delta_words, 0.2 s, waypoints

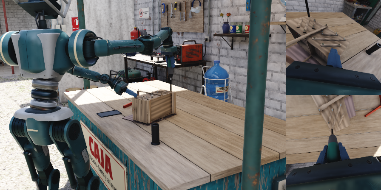R 168 272 1855, 14 99 9, -57 0 83, 32. L -61 431 1747, 86 47 -19, -22 1 -98, 0. Base. Camera 599, -1 24 97, 100 3 0

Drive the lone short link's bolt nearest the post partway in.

R down 3 tipaway 0 close 32 L down 1 tipaway 0 B500500500
